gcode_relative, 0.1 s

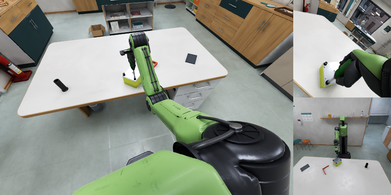R 666 -154 991, 0 -1 -100, 100 1 0, 28, tips 16 22 124, 24 65 125, 5 64 125, -10 43 56. Base. Head -22 56. Camera 115 -27 1435, 52 -21 -83, -38 -93 0

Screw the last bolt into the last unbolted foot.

G91 G1 X0.0 Y0.0 Z0.0 A0.0 B0.0 C0.0 S13.0
